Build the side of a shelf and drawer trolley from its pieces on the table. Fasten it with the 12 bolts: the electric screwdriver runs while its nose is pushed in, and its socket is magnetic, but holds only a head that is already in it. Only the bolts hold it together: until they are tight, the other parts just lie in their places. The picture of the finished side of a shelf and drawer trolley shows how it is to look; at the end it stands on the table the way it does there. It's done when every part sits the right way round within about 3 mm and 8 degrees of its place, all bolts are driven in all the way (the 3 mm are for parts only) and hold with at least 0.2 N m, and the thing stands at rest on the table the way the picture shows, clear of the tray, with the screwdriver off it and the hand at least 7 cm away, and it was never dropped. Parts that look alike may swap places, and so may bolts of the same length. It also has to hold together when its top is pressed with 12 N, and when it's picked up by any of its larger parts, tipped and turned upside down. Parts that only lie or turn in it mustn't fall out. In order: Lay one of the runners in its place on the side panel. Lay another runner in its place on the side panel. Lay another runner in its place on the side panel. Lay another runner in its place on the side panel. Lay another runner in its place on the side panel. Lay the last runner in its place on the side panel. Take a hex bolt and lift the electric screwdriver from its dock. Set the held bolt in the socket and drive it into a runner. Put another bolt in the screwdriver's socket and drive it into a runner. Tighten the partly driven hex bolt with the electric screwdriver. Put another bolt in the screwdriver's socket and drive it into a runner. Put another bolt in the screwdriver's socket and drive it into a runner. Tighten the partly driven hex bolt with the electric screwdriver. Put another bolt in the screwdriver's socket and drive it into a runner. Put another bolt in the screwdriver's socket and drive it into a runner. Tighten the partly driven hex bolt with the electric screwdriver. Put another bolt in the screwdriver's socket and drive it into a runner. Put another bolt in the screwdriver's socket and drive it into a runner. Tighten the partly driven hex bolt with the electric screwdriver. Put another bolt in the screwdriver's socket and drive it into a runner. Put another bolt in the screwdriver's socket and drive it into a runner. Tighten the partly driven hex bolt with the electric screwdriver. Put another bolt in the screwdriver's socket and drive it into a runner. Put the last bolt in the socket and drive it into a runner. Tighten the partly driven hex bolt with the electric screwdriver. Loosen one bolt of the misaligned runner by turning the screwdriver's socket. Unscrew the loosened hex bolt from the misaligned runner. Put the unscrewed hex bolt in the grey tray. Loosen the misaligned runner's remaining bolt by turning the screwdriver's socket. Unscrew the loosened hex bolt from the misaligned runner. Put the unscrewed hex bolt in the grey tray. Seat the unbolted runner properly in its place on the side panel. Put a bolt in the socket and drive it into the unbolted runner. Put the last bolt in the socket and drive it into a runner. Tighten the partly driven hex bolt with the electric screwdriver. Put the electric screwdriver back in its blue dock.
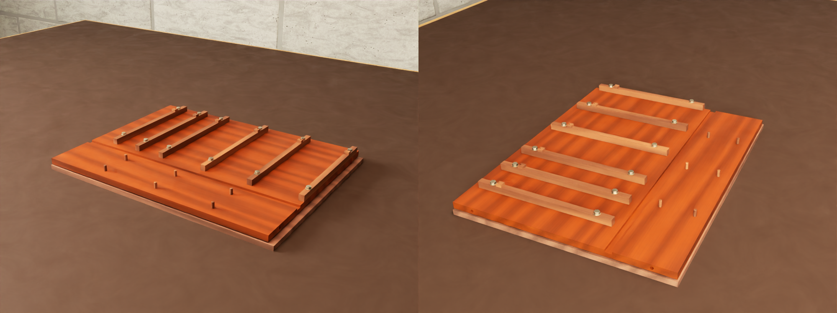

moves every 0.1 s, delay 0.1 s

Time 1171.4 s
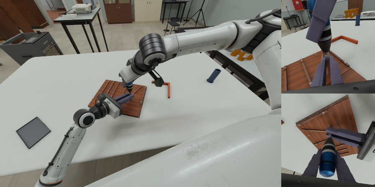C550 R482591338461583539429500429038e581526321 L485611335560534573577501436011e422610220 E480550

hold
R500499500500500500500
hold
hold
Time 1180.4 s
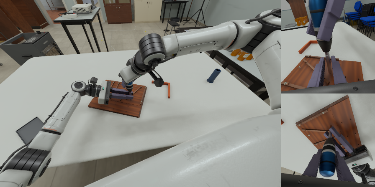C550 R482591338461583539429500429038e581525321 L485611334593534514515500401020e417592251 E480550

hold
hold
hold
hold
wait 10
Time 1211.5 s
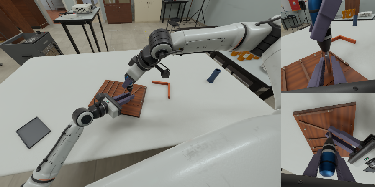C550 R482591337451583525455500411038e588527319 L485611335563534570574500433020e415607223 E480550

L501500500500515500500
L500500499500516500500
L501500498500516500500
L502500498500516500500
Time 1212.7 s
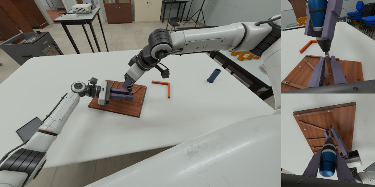C550 R481591337451583525455500411038e588527319 L485611334593533513514501401020e414590252 E480550

L500500498500508501500
hold
hold
L500500500500500500480
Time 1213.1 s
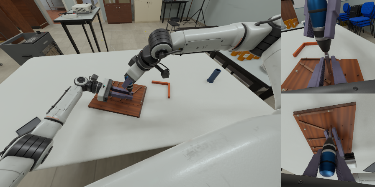C550 R481591337451583525455500411038e588527319 L485611334594534501501501400020e418585259 E480550

hold
hold
hold
R500500500 L500500500
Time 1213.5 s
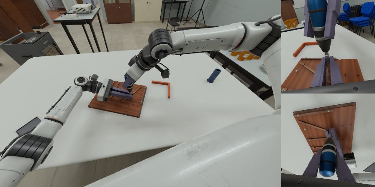C550 R481591337451583525455500411038e588527319 L485611334594534501501501400011e418585259 E480550

hold
hold
hold
hold
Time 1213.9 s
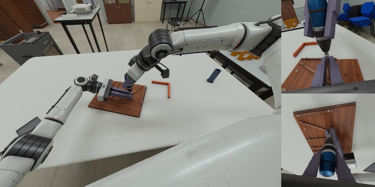C550 R481591337451583525455500411038e588527319 L485612334594534501501501400011e418585259 E480550

hold
hold
hold
hold
hold
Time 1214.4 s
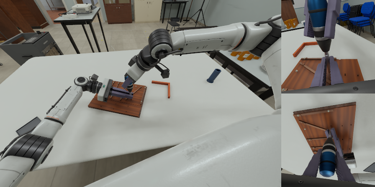C550 R481591337451583525455500411038e588527319 L485611334594534501501501400011e418585259 E480550

hold
hold
hold
hold
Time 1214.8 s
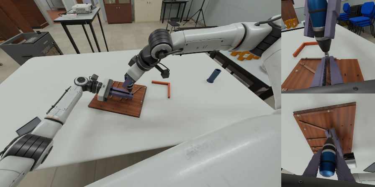C550 R481591337451583525455500411038e588527319 L485611334594534501501501400011e418585259 E480550

hold
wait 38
L500500501500497500500
L500500501500493500500
L500500501500491500500
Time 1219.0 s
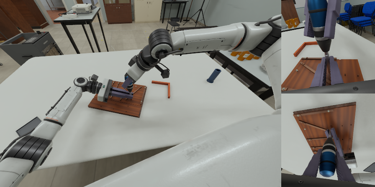C550 R482591337451583525455500411038e588527319 L485611334594534504504500400011e418586258 E480550

L500500501500491500500
L500500501500492500500
L500500501500492500500
L500500501500491500500
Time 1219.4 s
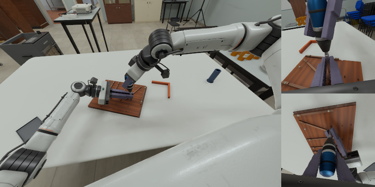C550 R482591337451583525455500411038e588527319 L485611334592534517518501402011e414591251 E480550

L500500501500491499500
L500500501500492499500
L500500501500492499500
R500500500500500501500 L500500501500492500500
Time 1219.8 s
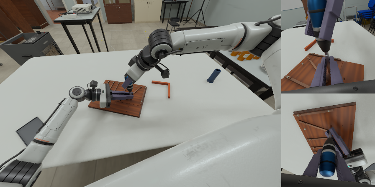C550 R481591337451583525455500411038e588527319 L485611334589534529531501405011e411595244 E480550

L500500500500492500500
L500500500500492499500
L500500501500492499500e494504488
L500500501500492499500
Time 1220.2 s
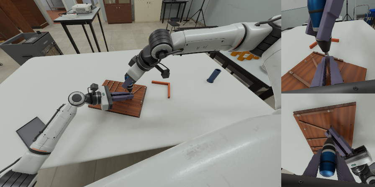C550 R482591337451583525455500411038e588527319 L485611334585534541543501410011e410598238 E480550

L500501501500492500500
L500501501500491500500
L499500501500491500500
L499501501500492499500
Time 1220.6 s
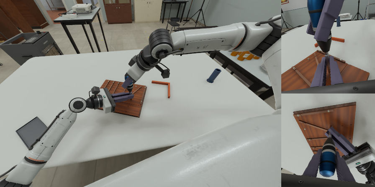C550 R482591337451583525455500411038e588527319 L485611335578534553556501417011e408599233 E480550

L500501501500492499500
L500501500500492500500
L499500500500492500500
L500501500500492500500
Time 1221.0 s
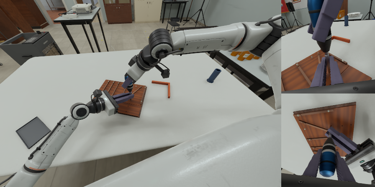C550 R482591337451583525455500411038e588527319 L485611335571534562566501425011e408601228 E480550

L499500500500492499500e505505492
hold
L500500500500499499500
hold
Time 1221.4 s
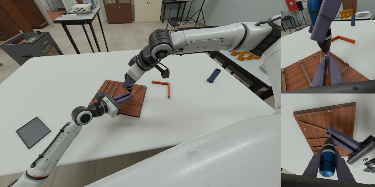C550 R481591337451583525455500411038e588527319 L485611335565533568572501431010e410604225 E480550

hold
hold
hold
hold
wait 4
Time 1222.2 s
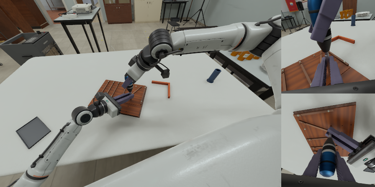C550 R482591337451583525455500411038e588527319 L485611335565533569573501431010e410604225 E480550

hold
hold
hold
hold
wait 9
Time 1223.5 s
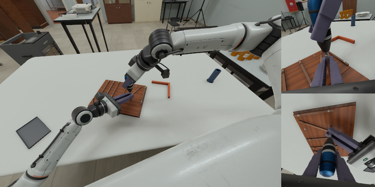C550 R482591337451583525455500411038e588527319 L485611335565533569572501431011e410604225 E480550

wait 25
L500500500500500500515
L500500500500500500509
hold
hold
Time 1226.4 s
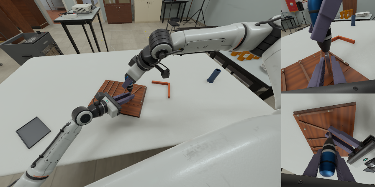C550 R482591337451583525455500411038e588527319 L485611335565533569573501431022e410604225 E480550

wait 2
L500500500499503500500
L501501499499509500500
L501501499500513500500
L500500499500515500500
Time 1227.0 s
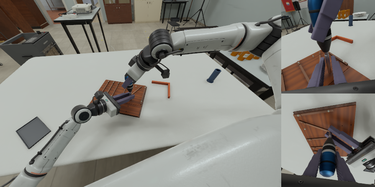C550 R482591337451583525455500411038e588527319 L485612335569534564568500427020e408602227 E480550

L501500499500516500500
L501499499500515500500
L501499499500515500500
L501500498500516500500
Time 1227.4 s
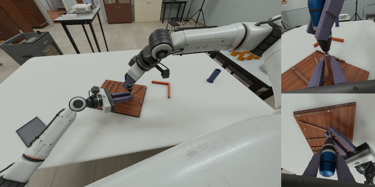C550 R482591337451583525455500411038e588527319 L485612334582534547550500413020e406597235 E480550

L501500498500516500500
L501500499500515500500
L501500499500515501500
L500500498500515501500
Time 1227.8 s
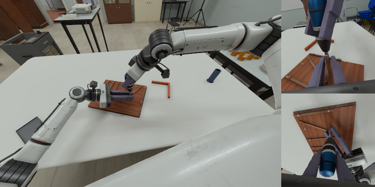C550 R482591337451583525455500411038e588527319 L485612334591533526527500404020e410593245 E480550

L500500498500516500500
L500501499500516500500
L500500499500513501500
L500500499
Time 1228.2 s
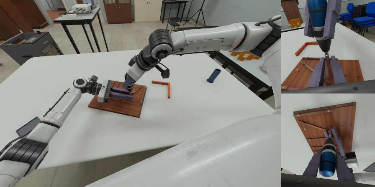C550 R482591337451583525455500411038e588527319 L485611334594533503503501400020e416585258 E480550

hold
L500501500500500500500
L500501500500500500480
hold
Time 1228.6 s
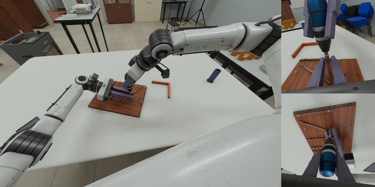C550 R482591337451583525455500411038e588527319 L485611334594533498497501400020e418582261 E480550

hold
hold
hold
hold
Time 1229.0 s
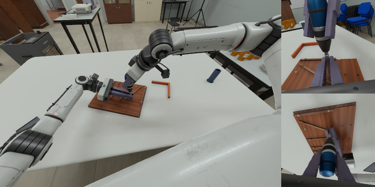C550 R482591337451583525455500411038e588527319 L485611334594534498497501400011e418582261 E480550

hold
hold
hold
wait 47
L500500500500498500500
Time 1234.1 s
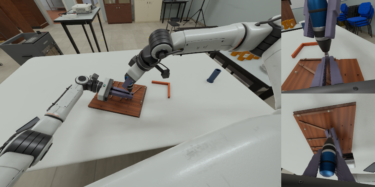C550 R482591337451583525455500411038e588527319 L485611334594534498497501400011e418583261 E480550

L500500501500493500500
L499500501500489500500
L499500501500488500500
L499500501500488500500
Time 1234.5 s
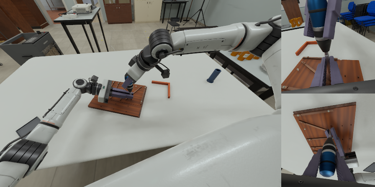C550 R482591337451583525455500411038e588527319 L485611334594534509510501400011e415587256 E480550

L499500501500488500500e486511478
L499500501500488499500
L499500501500488499500
L499500502500487500500
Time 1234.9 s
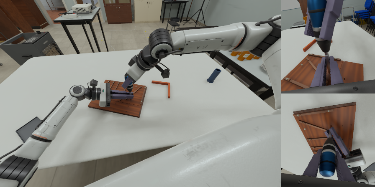C550 R482591337451583525455500411038e588527319 L485611334590534527528501404011e409592246 E480550

L499500502500488500500
L499500502500488499500
L499500501500488499500
L499501501500488499500
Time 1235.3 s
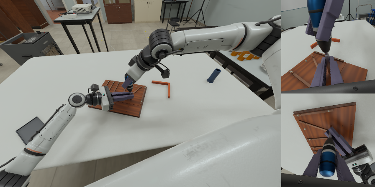C550 R482591337451583525455500411038e588527319 L485611334583534544547501412011e406596237 E480550

L498501501500488500500
L498501501500488500500
L498501501500488499500
L499501501500488499500
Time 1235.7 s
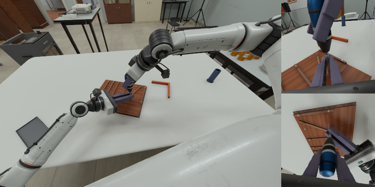C550 R481591337451583525455500411038e588527319 L485611335573534559563501422011e404598231 E480550

L499501501500488499500
L498501501500490499500
hold
hold
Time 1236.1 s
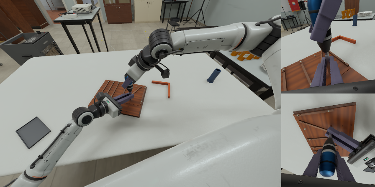C550 R481591337451583525455500411038e588527319 L485611335562533571575501434011e409603225 E480550

hold
hold
hold
hold
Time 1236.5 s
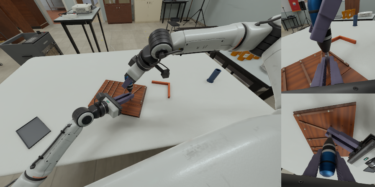C550 R481591337451583525455500411038e588527319 L485611335563533571575501433011e409603225 E480550

hold
hold
hold
hold
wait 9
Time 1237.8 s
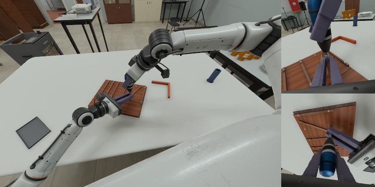C550 R481591337451583525455500411038e588527319 L485611335563533571575501433011e409603225 E480550

hold
hold
hold
hold
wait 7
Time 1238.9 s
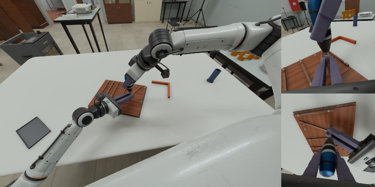C550 R481591337451583525455500411038e588527319 L485611335563533571575501434011e409603225 E480550

hold
hold
hold
hold
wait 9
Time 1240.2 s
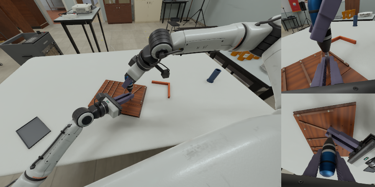C550 R481591337451583525455500411038e588527319 L485611335563533571575501433011e409603225 E480550

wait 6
R500500500 L499501500499500500515
hold
hold
hold
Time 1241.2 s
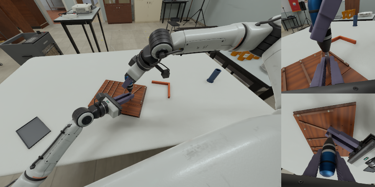C550 R482591337450583525455500411038e588527319 L485612335563533571575501433023e409603225 E480550

L498497498e504503496
L494494493e505506490
L490491487e504507484
L484488483e501505480
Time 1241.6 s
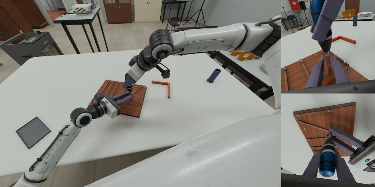C550 R482591337450583525455500411038e588527319 L484610333563533570575500433026e410604223 E480550

L484488484
L489491488
L494495493
L497498497
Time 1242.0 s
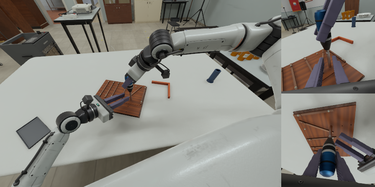C550 R482591337450583525455500411038e588527319 L478606327563533571575501434026e409605216 E480550

hold
hold
hold
hold
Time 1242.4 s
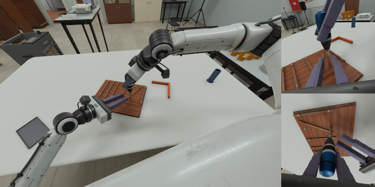C550 R482591337450583525455500411038e588527319 L477605326563533570575500433026e408605215 E480550

hold
hold
hold
hold
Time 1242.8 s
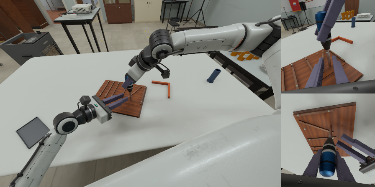C550 R482591337450583525455500411038e588527319 L477605326563533570575500433026e408605215 E480550

hold
hold
hold
hold
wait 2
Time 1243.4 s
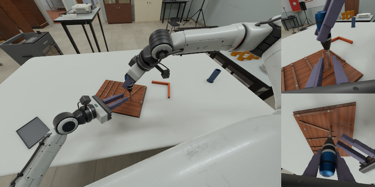C550 R482591337450583525455500411038e588527319 L477605326563533570575500433026e408605215 E480550

hold
hold
hold
hold
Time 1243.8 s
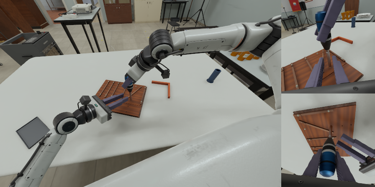C550 R482591337450583525455500411038e588527319 L477605326563533570575500433026e408605215 E480550

hold
hold
hold
hold
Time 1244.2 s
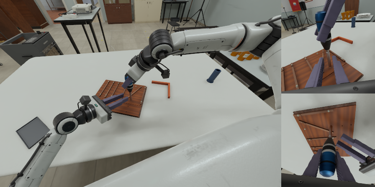C550 R482591337450583525455500411038e588527319 L477605326563533570575500433026e408605215 E480550

hold
hold
hold
hold
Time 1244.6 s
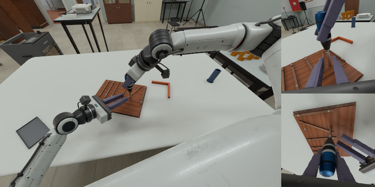C550 R482591337451583525455500411038e588527319 L477605326563533570575500433026e408605215 E480550

hold
hold
hold
hold
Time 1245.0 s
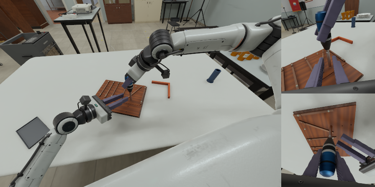C550 R482591337450583525455500411038e588527319 L477605326563533570575500433026e408605215 E480550

hold
hold
hold
hold
